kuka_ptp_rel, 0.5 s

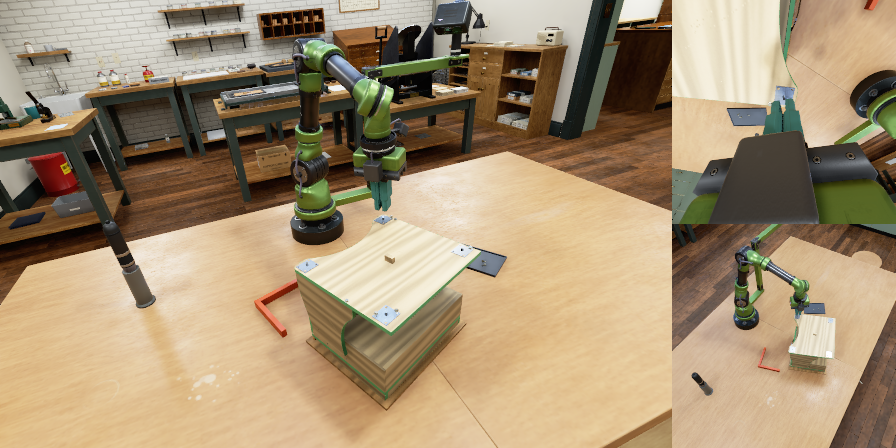R joints -34 7 -29 100 -19 92 23, 349 63 1001, -8 8 -99, -75 -67 0, 6. Camera 957 -238 1350, -83 26 -50, 35 93 -9

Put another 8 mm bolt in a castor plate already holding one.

PTP_REL {A1 2.84, A2 0.85, A3 -1.71, A4 1.74, A5 2.80, A6 -1.29, A7 -1.41}
GRIP(0.0)
